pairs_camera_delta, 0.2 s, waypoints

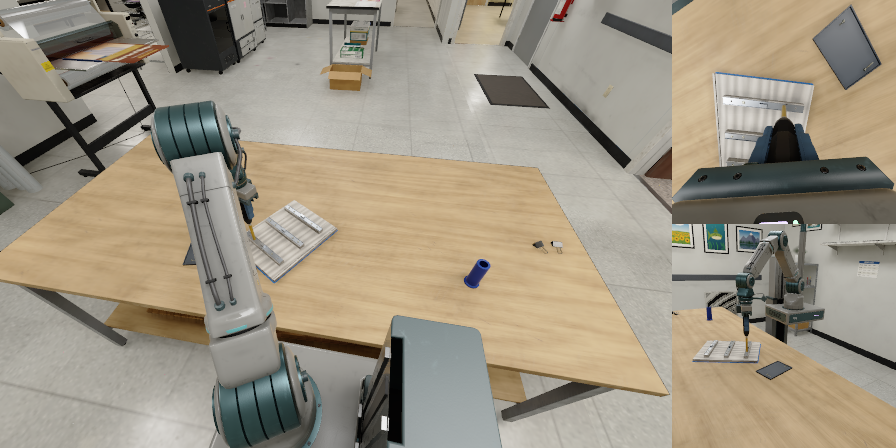R -295 -36 887, 0 69 72, -86 -36 35, 29. Base. Head -80 47. Camera 784, 0 -68 -73

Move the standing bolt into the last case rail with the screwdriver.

position x=+0 y=-5 z=-5 rotation rx=+0.2 ry=-0.3 rz=+0.3 grip=-10 | base forward=+0 left=+0 turn_left=+0.0
